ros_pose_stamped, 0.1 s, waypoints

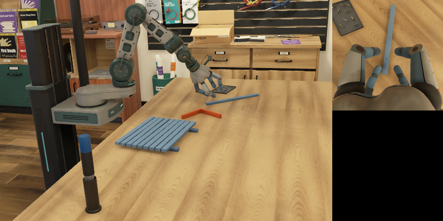R 618 254 833, 48 38 -79, 15 -92 -36, 58, tips 0 -38 158, 38 0 157, 0 39 157, -39 0 157. Base. Camera 994 -1666 1400, -30 90 -32, 95 30 -5
pose: {position: {x: 0.6180, y: 0.2537, z: 0.8330}, orientation: {x: -0.946, y: -0.028, z: -0.258, w: 0.196}}
gripper: {position: 0.0583}
thumb: {thumb_x: 0.0000, thumb_y: -0.0384, thumb_z: 0.1576}
index: {index_x: 0.0382, index_y: 0.0000, index_z: 0.1573}
middle: {middle_x: 0.0000, middle_y: 0.0389, middle_z: 0.1575}
ring: {ring_x: -0.0390, ring_y: 0.0000, ring_z: 0.1573}
base: {forward: 0.0000, left: 0.0000, turn_left: 0.000}

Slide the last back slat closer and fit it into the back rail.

pose: {position: {x: 0.6226, y: 0.2585, z: 0.8335}, orientation: {x: -0.943, y: -0.151, z: -0.258, w: 0.150}}
gripper: {position: 0.0579}
thumb: {thumb_x: 0.0000, thumb_y: -0.0377, thumb_z: 0.1568}
index: {index_x: 0.0378, index_y: 0.0000, index_z: 0.1579}
middle: {middle_x: 0.0000, middle_y: 0.0388, middle_z: 0.1574}
ring: {ring_x: -0.0387, ring_y: 0.0000, ring_z: 0.1572}
base: {forward: -0.0001, left: 0.0000, turn_left: 0.000}
